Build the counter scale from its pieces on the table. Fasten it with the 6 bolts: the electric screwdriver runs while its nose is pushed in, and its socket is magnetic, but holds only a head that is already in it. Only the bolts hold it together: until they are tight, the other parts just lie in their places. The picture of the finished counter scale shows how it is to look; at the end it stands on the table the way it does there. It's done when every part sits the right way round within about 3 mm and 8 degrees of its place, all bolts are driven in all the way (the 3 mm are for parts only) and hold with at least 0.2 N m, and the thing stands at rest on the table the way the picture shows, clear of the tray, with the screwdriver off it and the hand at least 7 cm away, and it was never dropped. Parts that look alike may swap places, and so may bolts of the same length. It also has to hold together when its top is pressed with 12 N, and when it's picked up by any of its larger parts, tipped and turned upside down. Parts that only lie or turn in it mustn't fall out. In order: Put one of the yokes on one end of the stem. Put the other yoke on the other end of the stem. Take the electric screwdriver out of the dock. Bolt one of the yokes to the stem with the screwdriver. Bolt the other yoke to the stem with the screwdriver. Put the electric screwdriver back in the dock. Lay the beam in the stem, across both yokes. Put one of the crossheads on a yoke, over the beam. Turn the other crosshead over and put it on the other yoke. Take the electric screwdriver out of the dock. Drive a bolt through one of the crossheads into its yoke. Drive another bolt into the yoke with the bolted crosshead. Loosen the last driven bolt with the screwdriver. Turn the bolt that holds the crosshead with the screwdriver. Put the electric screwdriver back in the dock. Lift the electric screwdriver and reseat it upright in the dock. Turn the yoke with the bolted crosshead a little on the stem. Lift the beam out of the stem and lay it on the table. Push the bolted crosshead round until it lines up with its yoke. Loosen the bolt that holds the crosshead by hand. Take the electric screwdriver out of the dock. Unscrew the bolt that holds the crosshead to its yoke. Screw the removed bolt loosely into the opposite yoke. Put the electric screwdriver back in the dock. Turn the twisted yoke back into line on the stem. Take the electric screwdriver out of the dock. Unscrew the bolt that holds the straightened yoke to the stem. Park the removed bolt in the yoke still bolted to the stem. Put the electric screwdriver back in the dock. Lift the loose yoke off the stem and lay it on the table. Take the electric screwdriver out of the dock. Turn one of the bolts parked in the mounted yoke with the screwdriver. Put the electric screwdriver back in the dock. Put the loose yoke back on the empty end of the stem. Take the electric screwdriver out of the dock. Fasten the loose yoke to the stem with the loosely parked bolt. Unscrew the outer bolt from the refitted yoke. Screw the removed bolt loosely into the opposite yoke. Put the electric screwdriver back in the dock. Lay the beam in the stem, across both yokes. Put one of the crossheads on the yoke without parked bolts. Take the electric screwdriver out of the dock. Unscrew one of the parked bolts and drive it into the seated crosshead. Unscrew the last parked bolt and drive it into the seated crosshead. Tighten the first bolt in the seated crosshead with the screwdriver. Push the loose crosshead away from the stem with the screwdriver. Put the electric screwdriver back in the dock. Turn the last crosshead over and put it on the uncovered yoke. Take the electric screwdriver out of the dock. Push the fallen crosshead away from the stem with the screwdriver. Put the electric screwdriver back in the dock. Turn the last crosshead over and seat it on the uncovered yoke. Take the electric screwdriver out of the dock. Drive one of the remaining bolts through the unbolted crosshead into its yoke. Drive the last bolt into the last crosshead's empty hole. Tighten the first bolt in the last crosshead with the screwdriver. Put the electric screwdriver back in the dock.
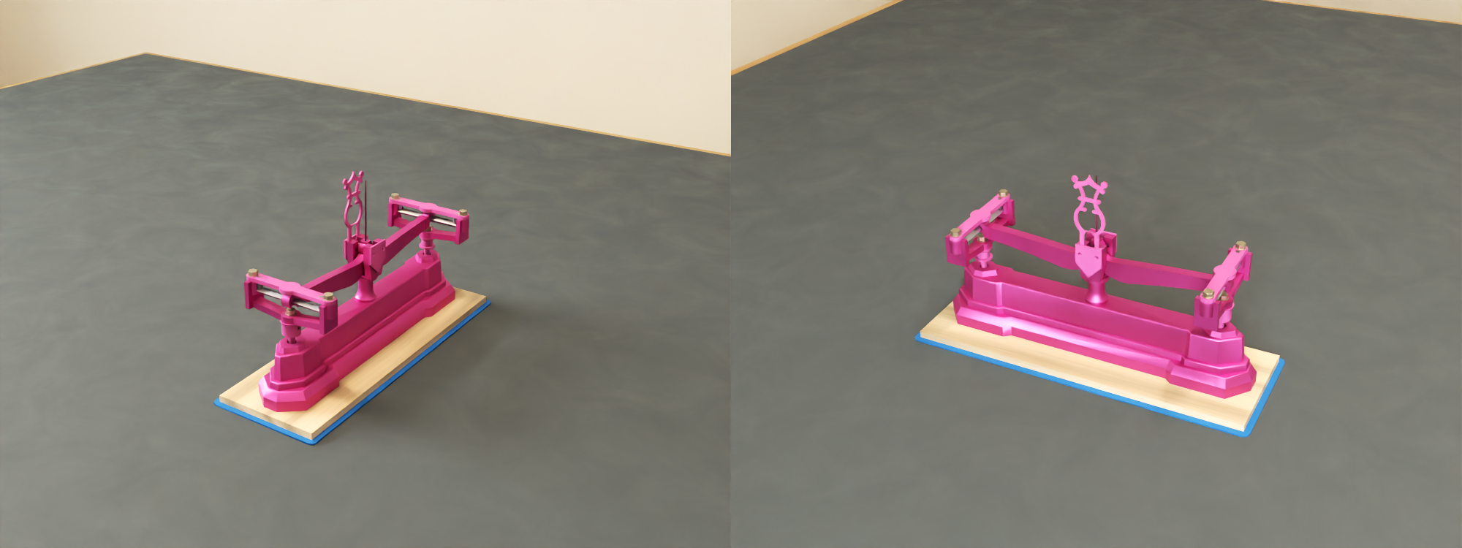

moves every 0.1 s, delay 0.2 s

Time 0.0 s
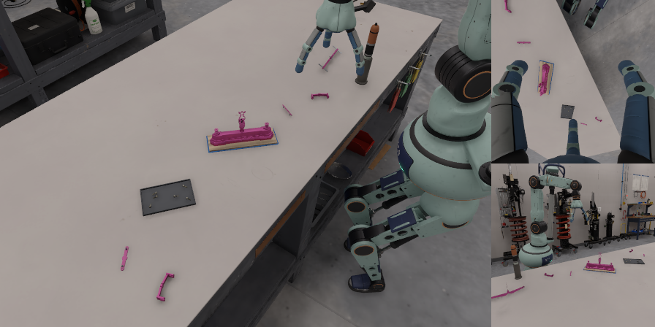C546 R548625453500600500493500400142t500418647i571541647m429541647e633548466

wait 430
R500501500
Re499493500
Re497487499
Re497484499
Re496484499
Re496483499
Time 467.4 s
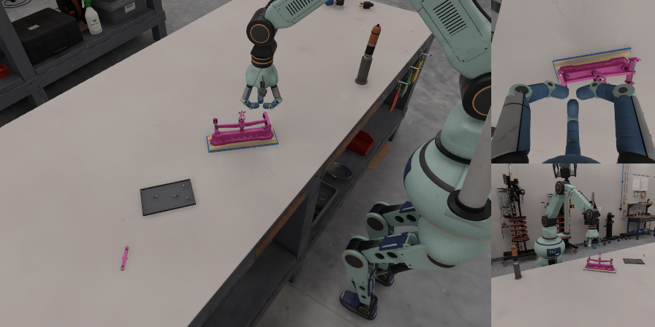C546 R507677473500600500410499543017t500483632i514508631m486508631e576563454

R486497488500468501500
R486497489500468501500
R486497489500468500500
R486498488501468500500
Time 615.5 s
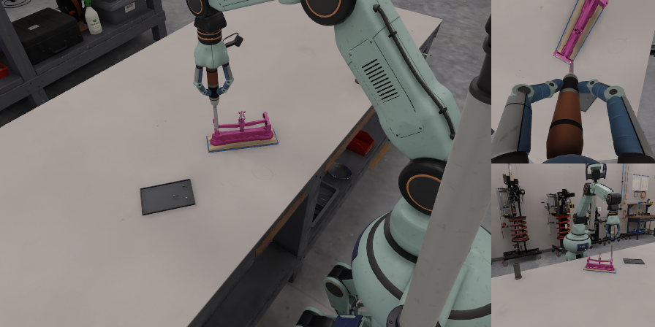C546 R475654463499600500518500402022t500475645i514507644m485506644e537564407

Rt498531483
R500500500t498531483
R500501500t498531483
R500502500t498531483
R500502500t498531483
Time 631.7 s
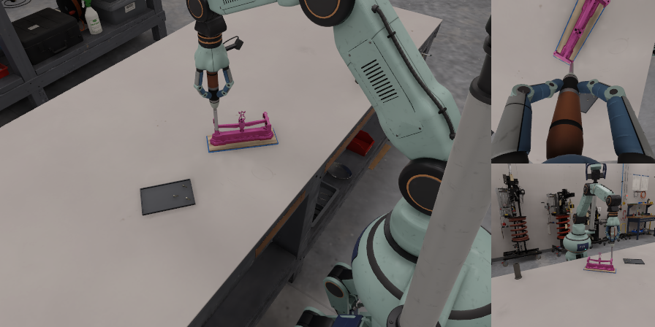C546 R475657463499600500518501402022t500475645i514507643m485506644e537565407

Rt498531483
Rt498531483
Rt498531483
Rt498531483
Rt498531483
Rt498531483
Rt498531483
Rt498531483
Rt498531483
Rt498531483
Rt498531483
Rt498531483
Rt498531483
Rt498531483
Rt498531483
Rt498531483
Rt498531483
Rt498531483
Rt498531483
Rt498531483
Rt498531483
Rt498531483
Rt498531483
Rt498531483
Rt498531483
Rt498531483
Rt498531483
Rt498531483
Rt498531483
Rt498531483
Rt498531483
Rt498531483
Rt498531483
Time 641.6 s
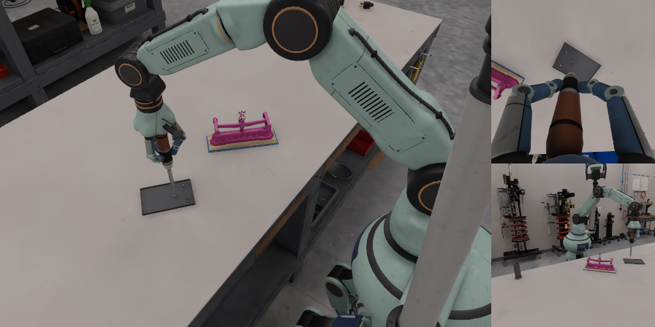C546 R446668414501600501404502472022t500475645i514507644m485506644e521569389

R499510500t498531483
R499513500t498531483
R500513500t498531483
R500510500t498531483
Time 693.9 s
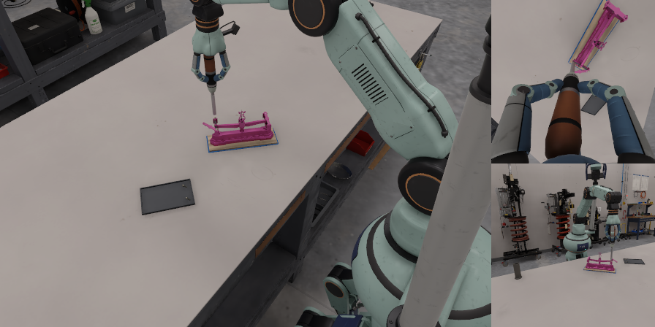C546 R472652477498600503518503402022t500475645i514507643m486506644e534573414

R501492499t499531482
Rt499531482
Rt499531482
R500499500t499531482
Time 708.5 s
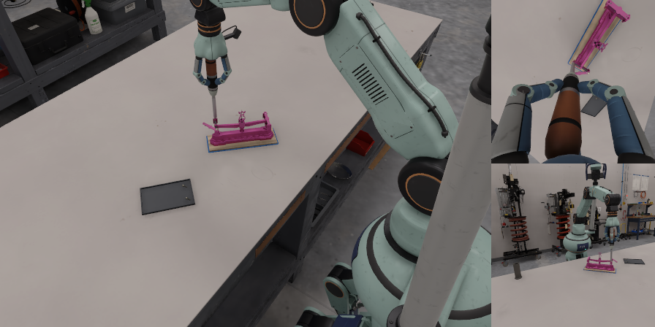C546 R473656477497600503518503402022t500475645i514507643m486506644e534573415

Rt499531482
Rt499531482
Rt499531482
Rt499531482
Rt499531482
Rt499531482
Rt499531482
Rt499531482
Rt499531482
Rt499531482
Rt499531482
Rt499531482
Rt499531482
Rt499531482
Rt499531482
Rt499531482
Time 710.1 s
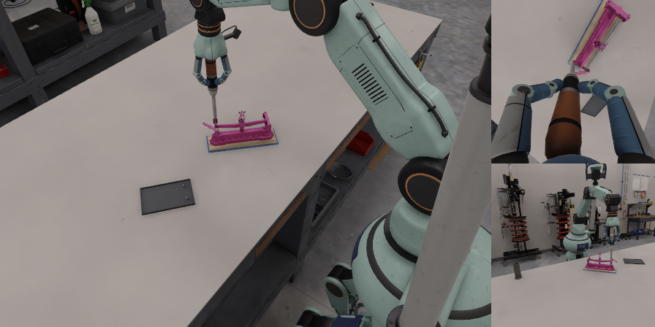C546 R473656477497600503518503402022t500475645i514507643m486506644e534573415

Rt499531482
Rt499531482i477480481
Rt499531482
Rt499531482
Rt499531482
Rt499531482
R500499500t499531482
R500498501t499531482
R500497501t499531482
Rt499531482
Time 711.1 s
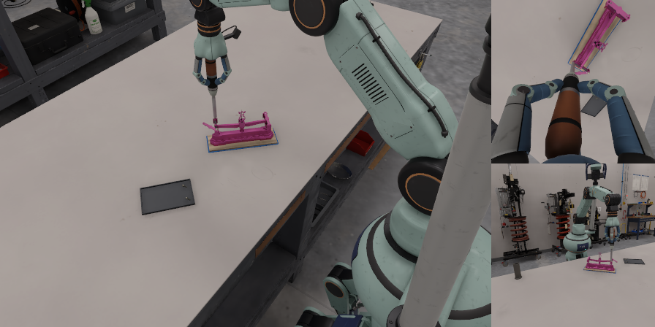C546 R473656477497600503518503402022t500475645i514507643m486506644e534573415

R499499499t499531482
R499500499t499531482
R500501500t499531482
R501502500t499531482
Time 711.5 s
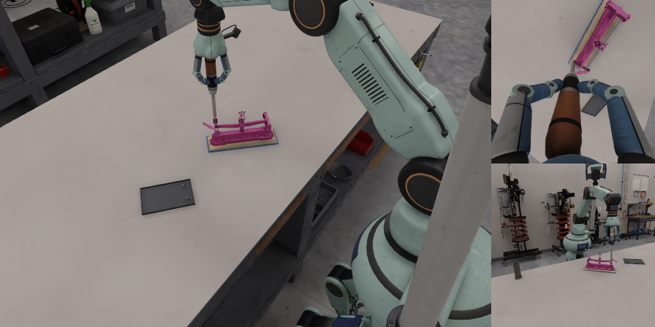C546 R472656477497600503518503402022t500475645i514507643m486506644e534574415

R501502499t499531482
R500499500t499531482
Rt499531482
Rt499531482i476481480
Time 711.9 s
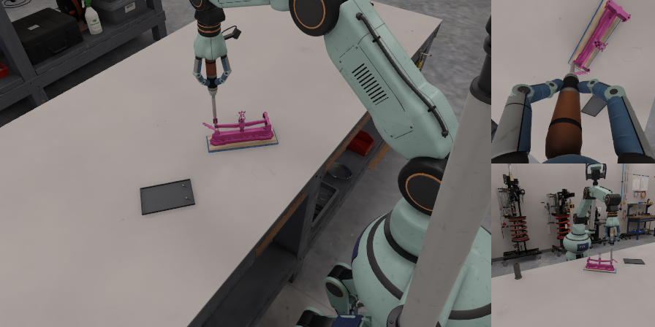C546 R473656477497600503518503402022t500475645i514507643m486507644e534574415

Rt499531482
Rt499531482
Rt499531482
Rt499531482
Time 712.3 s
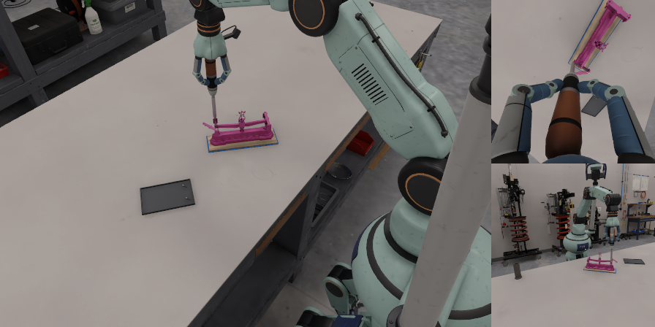C546 R473656477497600503518503402022t500475645i514507643m486506644e534574415

Rt499531482
Rt499531482
Rt499531482
Rt499531482
Rt499531482
Rt499531482
Rt499531482
Rt499531482
Rt499531482
Rt499531482
Rt499531482
Rt499531482
Rt499531482
Rt499531482
Rt499531482
Rt499531482
Rt499531482
Rt499531482
R500499499t499531482
R500498499t499531482
R500497499t499531482
Rt499531482m524480479
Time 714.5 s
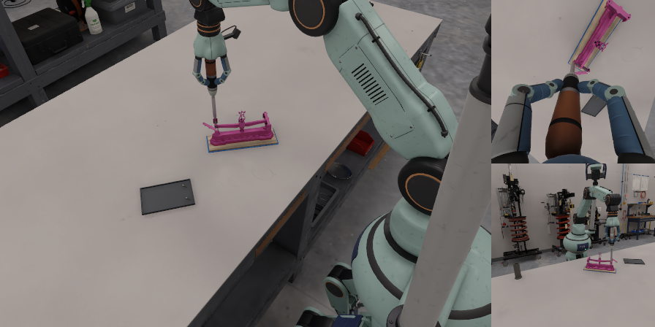C546 R472656477497600503518503402022t500475645i514507643m486506644e534574415

R501498500t499531482
R501500500t499531482
R500501500t499531482
R500502500t499531482
R500502500t499531482
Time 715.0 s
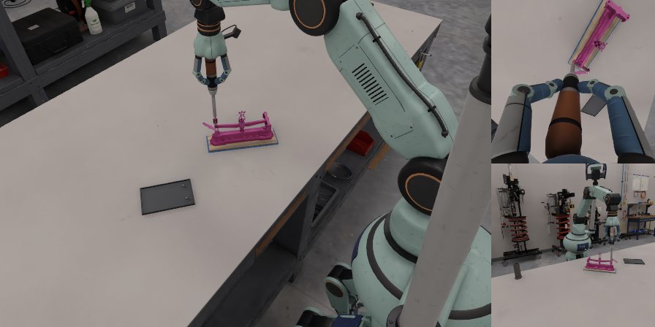C546 R473656477497600503518503402022t500475645i514507643m486506644e534573415

R500502500t499531482
R500499500t499531482
Rt499531482
Rt499531482
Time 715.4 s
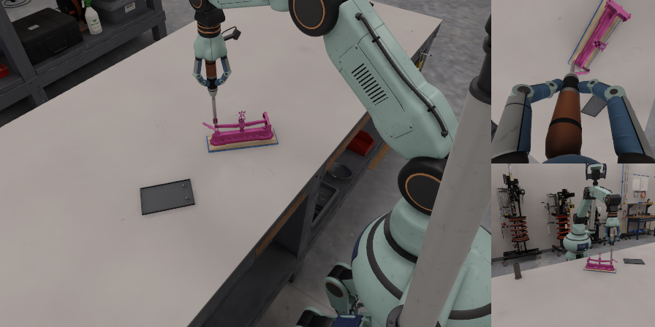C546 R473657477497600503518503402022t500475645i514507643m486506644e534574415

Rt499531482
Rt499531482
Rt499531482
Rt499531482
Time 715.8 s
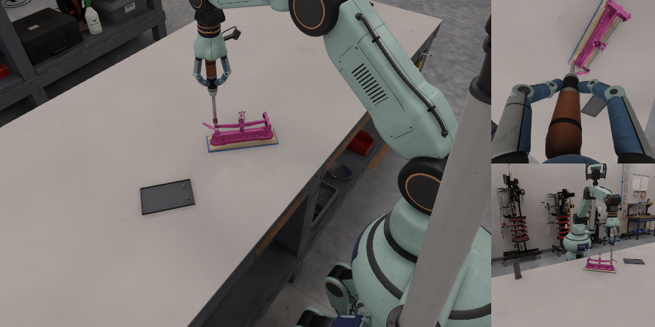C546 R473657477497600503518503402022t500475645i514507643m486506644e534574415

Rt499531482
Rt499531482
Rt499531482
Rt499531482
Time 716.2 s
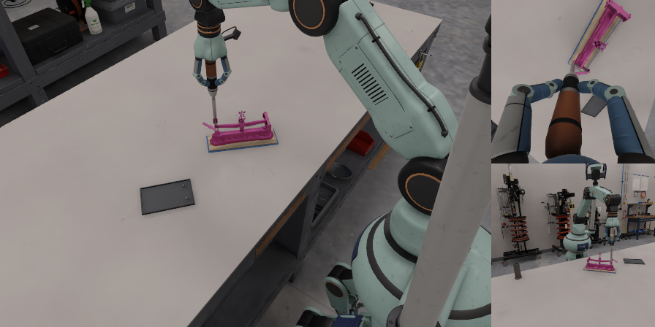C546 R473657477497600503518503402022t500475645i514507643m486506644e534574415

Rt499531482
Rt499531482
Rt499531482
Rt499531482
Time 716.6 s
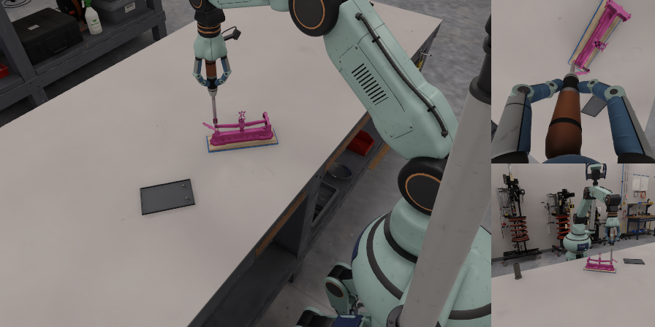C546 R473657477497600503518503402022t500475645i514507643m486506644e534574415

Rt499531482
Rt499531482
Rt499531482
hold
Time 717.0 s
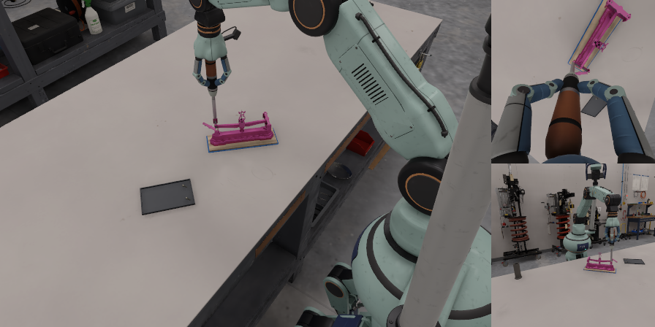C546 R473657477497600503518503402022t500475645i514507643m486506644e534574415

hold
hold
hold
hold
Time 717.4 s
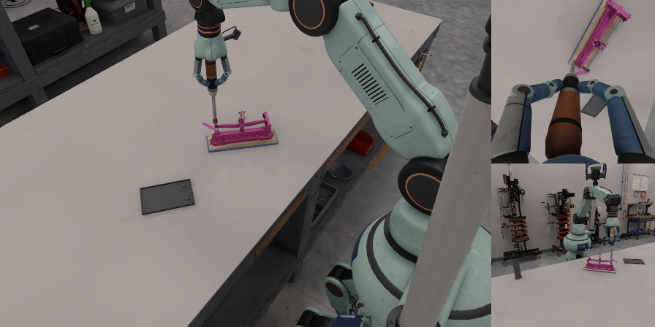C546 R473657477497600503518503402022t500475645i514507643m486506644e534574415

hold
hold
hold
R500501500
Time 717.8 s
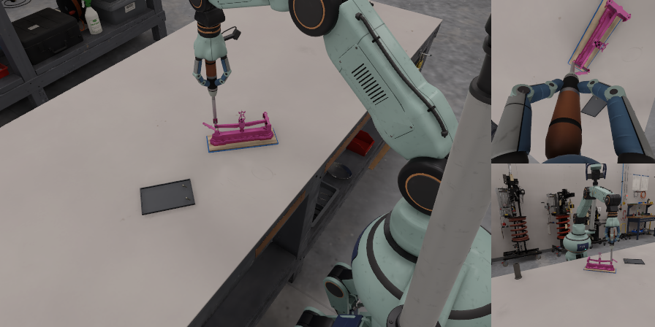C546 R473657477497600503518503402022t500475645i514507643m486506644e534574415

R500503500
R500506500m524480480
R500508500
hold
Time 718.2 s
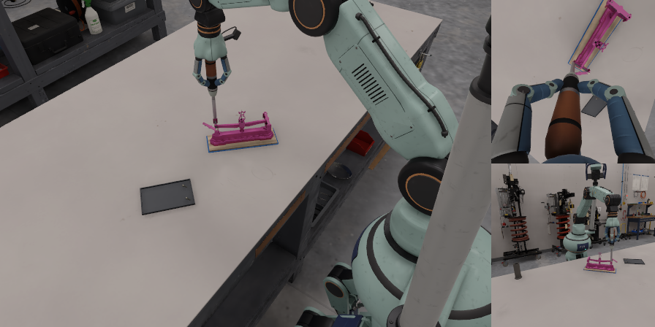C546 R473657477497600503518503402022t500475645i514507643m486506644e534574415

hold
hold
R501502500
R501497500
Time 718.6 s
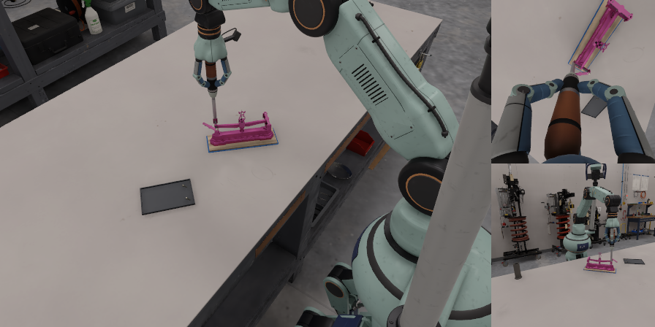C546 R473658477497600503518504402022t500475645i514507643m486506644e534574415

R501496500
R500498500
hold
R500498500
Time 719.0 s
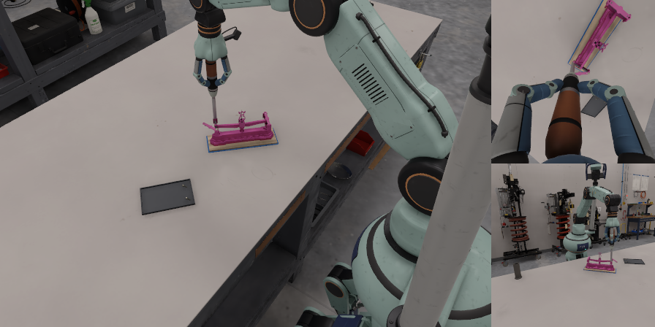C546 R473657477497600503518503402022t500475645i514507643m486506644e534573415

hold
hold
hold
hold
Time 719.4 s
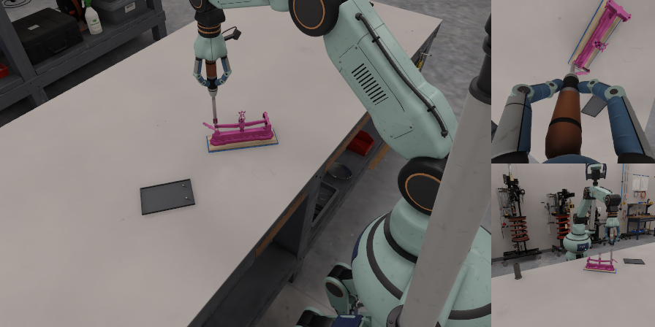C546 R473657477497600503518503402022t500475645i514507643m486506644e534574415

hold
R500499500
R500501499
R500505499
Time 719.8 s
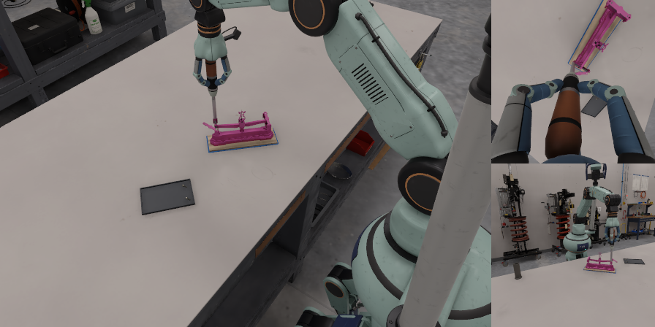C546 R473657477497600503518503402022t500475645i514507643m486506644e534574415

R500509499
R500504500
R500498500
R500502500
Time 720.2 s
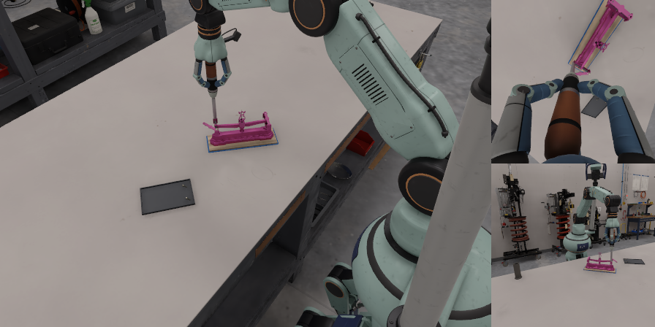C546 R473658477497600503518504402022t500475645i514507643m486506644e534574415

R500509500
R500504499
R500497499
R500497500
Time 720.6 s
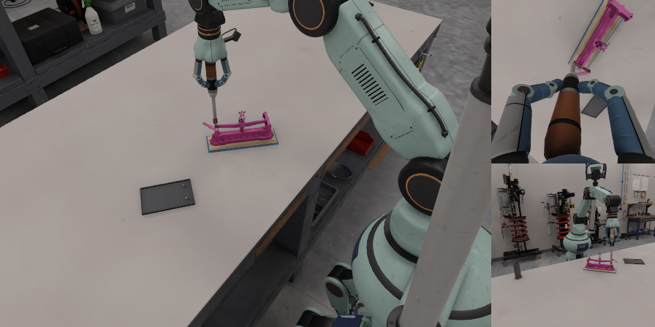C546 R473658477497600503518504402022t500475645i514507643m486506644e534574415

hold
hold
hold
hold
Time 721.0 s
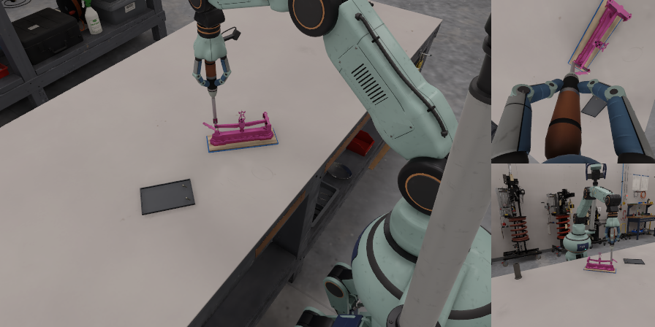C546 R472657477497600503518503402022t500475645i514507643m486506644e534574415

R500499500
hold
hold
R500500500
R500501500
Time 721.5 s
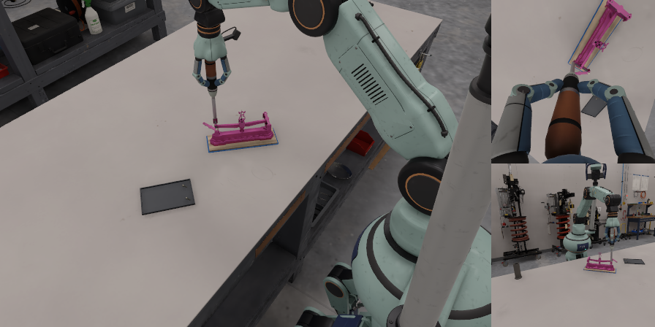C546 R472657477497600503518503402022t500475645i514507643m486506644e534574415

R500505500
R500508500
R501503499
R501497499
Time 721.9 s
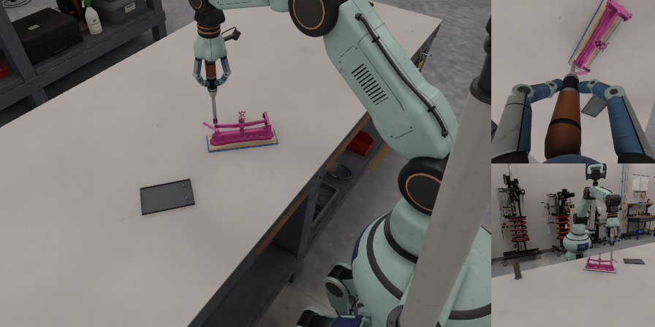C546 R472658477497600503518503402022t500475645i514507643m486506644e534574415

R500502500
R499509501
R500504500
R500496500
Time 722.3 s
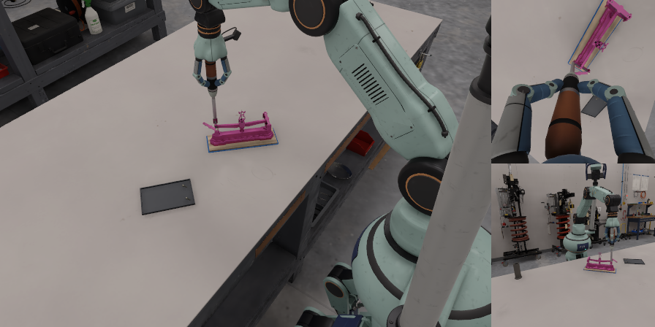C546 R472658477497600503518504402022t500475645i514507643m486506644e534574415

R500496500
Rm524480479
hold
hold
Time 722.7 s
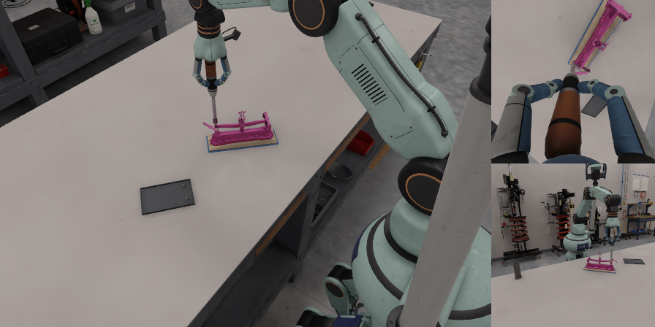C546 R472657477497600503518503402022t500475645i514507643m486506644e534574415

hold
hold
hold
R500499500
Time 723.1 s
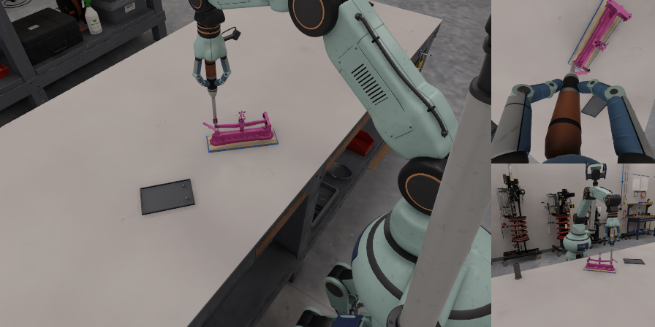C546 R472657477497600503518503402022t500475645i514507643m486506644e534574415

R500500500
R500501500
R500505500
R500508500
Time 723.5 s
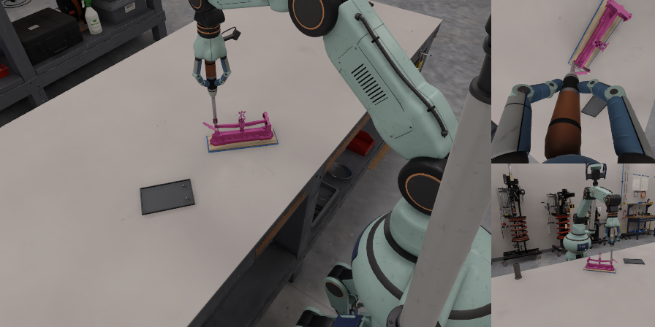C546 R472657477497600503518503402022t500475645i514507643m486506644e534574415

R500503500i476481481
R500496499
R500501499
R500508500
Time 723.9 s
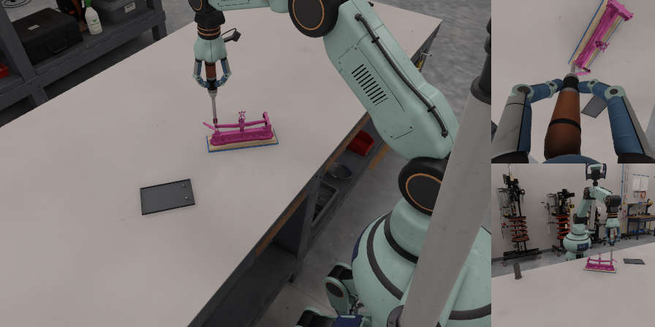C546 R472658477497600503518504402022t500475645i514507643m486506644e534574415

R501504500
R500496500
R500496500
hold
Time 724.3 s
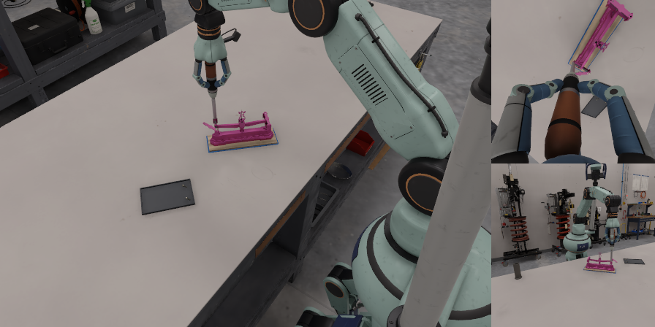C546 R473658477497600503518504402022t500475645i514507643m486506644e534574415

hold
hold
hold
hold
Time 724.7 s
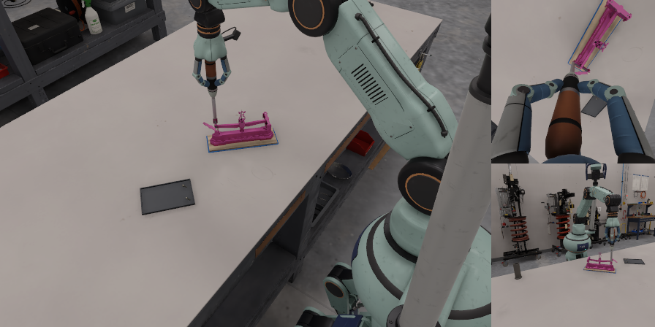C546 R473657477497600503518503402022t500475645i514507643m486506644e534574415

hold
hold
R500499500i476481480
R500501500
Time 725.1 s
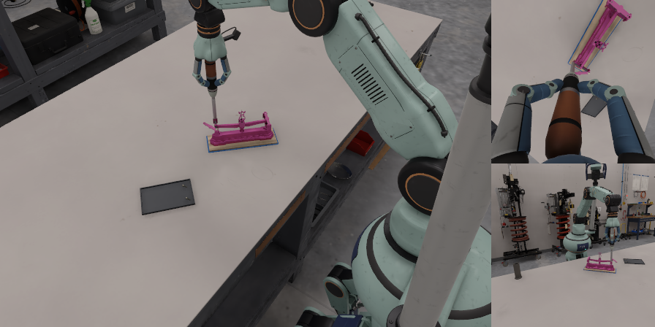C546 R472657477497600503518503402022t500475645i514507643m486506644e534574415

R501505500
R501509500
R500504500m524480480
R500497499
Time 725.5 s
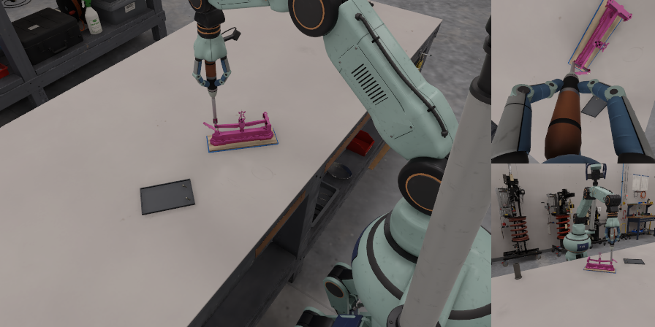C546 R473658477497600503518504402022t500475645i514507643m486506644e534574415

R500502499
R500509500
R501505500
R501497500
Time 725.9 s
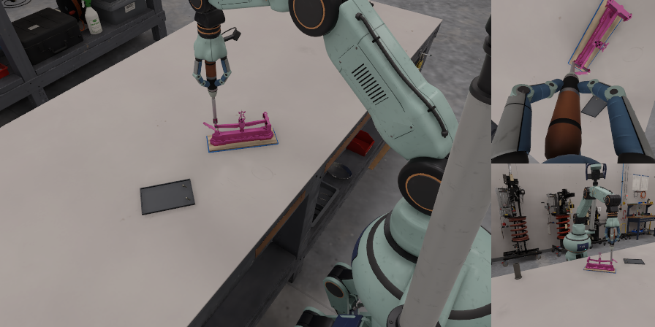C546 R472658477497600503518504402022t500475645i514507643m486506644e534574415

R501496500
hold
hold
hold
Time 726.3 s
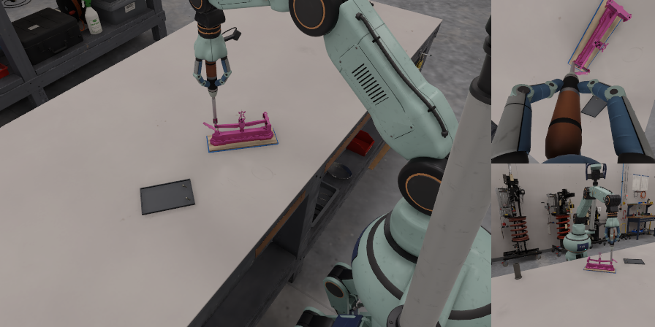C546 R473657477497600503518503402022t500475645i514507643m486506644e534573415

hold
hold
hold
hold
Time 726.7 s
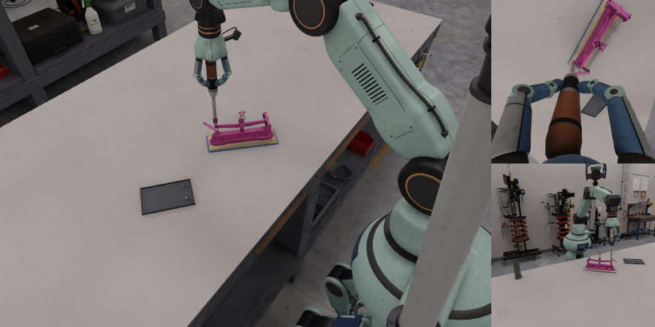C546 R473657477497600503518503402022t500475645i514507643m486506644e534573415

hold
R500500500
R500504500
R500509500
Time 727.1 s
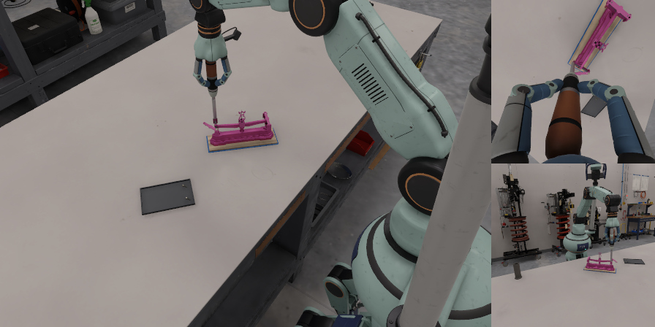C546 R473657477497600503518503402022t500475645i514507643m486506644e534574415

R500507500
R500499500
hold
R500507500
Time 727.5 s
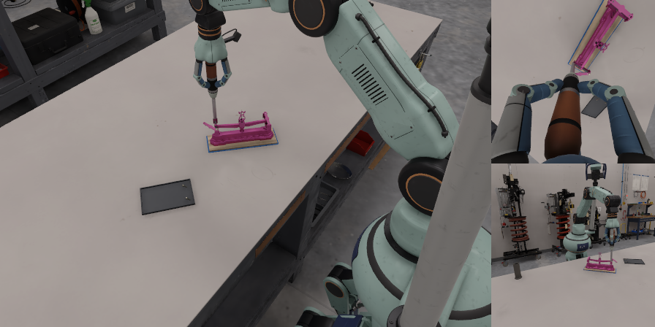C546 R473658477497600503518504402022t500475645i514507643m486506644e534574415

R500506500
R500498500
R500495500
R500497500
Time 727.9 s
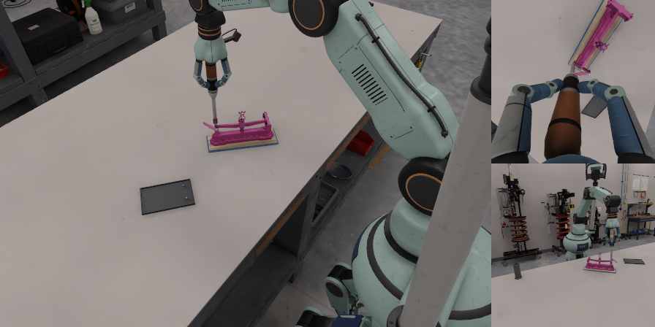C546 R473658477497600503518504402022t500475645i514507643m486506644e534574415

hold
hold
hold
R500498500
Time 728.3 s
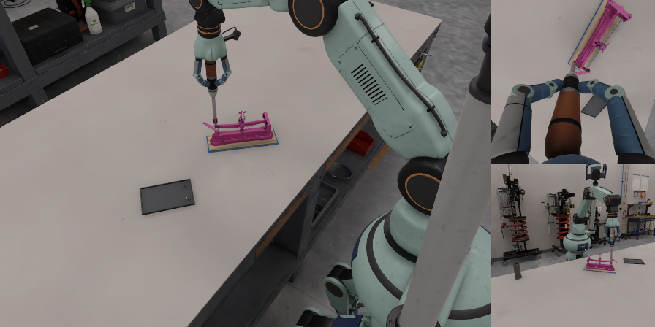C546 R473657477497600503518503402022t500475645i514507643m486506644e534574415

hold
hold
hold
R500500500
